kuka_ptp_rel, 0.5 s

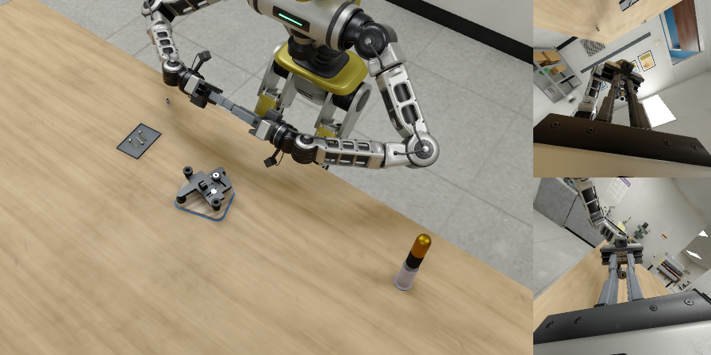R joints 35 53 -56 120 -36 34 -135, 345 -15 184, 0 100 0, 63 0 77, 15. L joints 33 52 -54 119 -39 35 -123, 345 12 184, 0 -100 0, 76 0 65, 23. Torso joints 339. Base. Camera 1108 648 1228, -49 -34 -80, -60 80 2

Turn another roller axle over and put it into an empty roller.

R: PTP_REL {A1 6.70, A2 1.13, A3 -4.75, A4 -0.31, A5 -5.20, A6 -1.41, A7 7.09}
R: GRIP(9.3)
L: PTP_REL {A1 -4.85, A2 11.88, A3 6.99, A4 2.44, A5 5.52, A6 6.81, A7 -2.50}
